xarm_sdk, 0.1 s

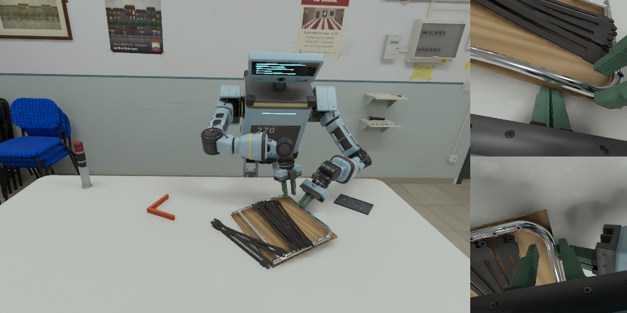R 497 12 67, 12 18 -98, -41 91 11, 30. L 536 51 20, 35 -65 -68, -87 -49 2, 2. Base. Camera 1504 -263 654, -92 3 -38, 3 100 2
right.set_servo_cartesian([496.7, 12.2, 67.3, 173.5, 10.5, -157.0])
right.set_gripper_position(233)
left.set_servo_cartesian([535.7, 50.6, 20.2, 178.6, -47.3, -59.7])
left.set_gripper_position(13)
base.move(0.0, 0.0, 0.0)

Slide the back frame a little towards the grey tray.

right.set_servo_cartesian([500.9, 13.8, 55.3, 173.5, 10.5, -156.5])
left.set_servo_cartesian([535.5, 50.7, 21.5, 178.6, -47.5, -59.7])
left.set_gripper_position(0)
